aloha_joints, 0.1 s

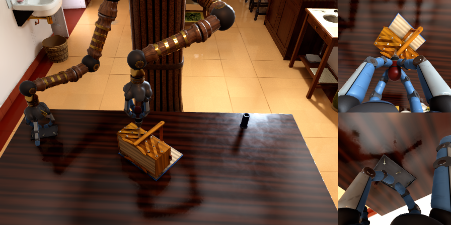R joints 58 22 -21 82 8 -103 46, 536 -654 812, 0 0 -100, 13 -99 0, 11, tips 0 -15 163, 142 0 162, 0 15 163, -146 0 158. L joints 12 97 -107 84 98 -71 23, 711 -76 1092, 1 -4 -100, -69 72 -4, 28, tips 0 23 177, 22 -1 177, 0 -24 178, -24 0 178. Torso joints 468. Base. Camera 1720 48 1982, -75 2 -66, 1 100 2
[0.213, 1.687, -1.866, 1.467, 1.718, -1.247, 0.410, 0.14, 0.000, 0.023, 0.177, 0.022, -0.001, 0.177, 0.000, -0.024, 0.178, -0.024, 0.000, 0.178, 1.008, 0.387, -0.372, 1.437, 0.144, -1.792, 0.807, 0.05, 0.000, -0.015, 0.163, 0.142, 0.000, 0.162, 0.000, 0.015, 0.163, -0.146, 0.000, 0.158, 0.468, 0.000, 0.000, 0.000]

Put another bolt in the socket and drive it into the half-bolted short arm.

[0.212, 1.685, -1.868, 1.465, 1.716, -1.246, 0.409, 0.06, 0.002, -0.005, 0.159, -0.015, -0.001, 0.151, 0.000, 0.018, 0.147, 0.013, -0.001, 0.153, 1.008, 0.387, -0.372, 1.436, 0.144, -1.792, 0.808, 0.05, 0.000, -0.015, 0.163, 0.146, 0.000, 0.158, 0.000, 0.015, 0.163, -0.146, 0.000, 0.158, 0.468, 0.000, 0.000, 0.000]
